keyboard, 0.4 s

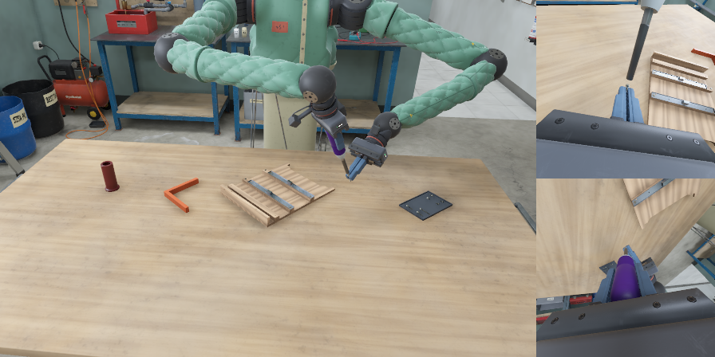R 188 490 989, 34 88 34, -44 -17 88, 33. L 259 642 1057, -60 54 -58, -70 -1 71, 2. Base. Camera 760, 0 53 85, 100 0 0

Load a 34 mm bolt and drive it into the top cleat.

R> d4 f10 w5 x33
